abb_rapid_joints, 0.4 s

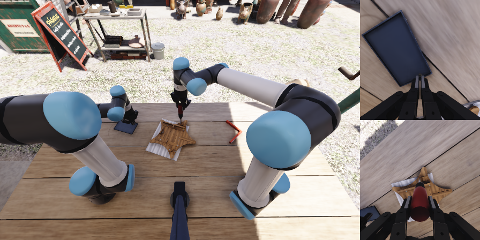R joints 31 14 94 107 90 66, 485 -9 211, -2 0 -100, -57 -82 1, 34. L joints -7 6 131 135 88 -140, 476 326 56, -3 -3 -100, 72 -69 0, 2. Camera -87 -1 855, 59 0 -81, -1 -100 0
T_ROB_R: MoveAbsJ [30.7,14.5,93.6,107.2,89.5,65.6], vmax, fine, tool0;
T_ROB_R: g_MoveTo 33.8;
T_ROB_L: MoveAbsJ [-6.5,5.9,131.2,135.4,88.5,-140.3], vmax, fine, tool0;
T_ROB_L: g_MoveTo 2.1;

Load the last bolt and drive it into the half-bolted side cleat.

T_ROB_R: MoveAbsJ [30.7,14.5,94.3,108.0,89.5,65.6], vmax, fine, tool0;
T_ROB_R: g_MoveTo 0.0;
T_ROB_L: MoveAbsJ [-5.6,4.7,129.1,129.4,85.0,-122.2], vmax, fine, tool0;
T_ROB_L: g_MoveTo 1.1;
